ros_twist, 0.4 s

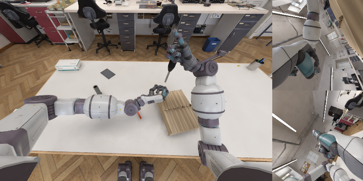R 506 -123 495, -59 76 28, 81 57 17, 0, tips 86 116 98, 31 45 89, 7 37 75. L 549 -163 247, 88 -45 13, 47 82 -32, 0, tips 24 -49 133, 28 -65 135, 9 -55 79. Base. Camera 166 1 714, 59 1 -81, 2 -100 0

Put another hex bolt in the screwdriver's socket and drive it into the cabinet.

right_twist: {linear: {x: 0.000, y: 0.000, z: 0.000}, angular: {x: 0.00, y: 0.00, z: 0.00}}
right_gripper: {position: 0.000}
right_thumb: {thumb_x: 0.000, thumb_y: 0.000, thumb_z: 0.000}
right_index: {index_x: 0.000, index_y: 0.000, index_z: 0.000}
right_middle: {middle_x: 0.000, middle_y: 0.000, middle_z: 0.000}
left_twist: {linear: {x: 0.011, y: -0.030, z: 0.026}, angular: {x: 0.02, y: -0.07, z: -0.04}}
left_gripper: {position: 0.000}
left_thumb: {thumb_x: 0.000, thumb_y: 0.000, thumb_z: 0.000}
left_index: {index_x: 0.000, index_y: 0.000, index_z: 0.000}
left_middle: {middle_x: 0.000, middle_y: 0.000, middle_z: 0.000}
cmd_vel: {linear: {x: 0.000, y: 0.000}, angular: {z: 0.000}}
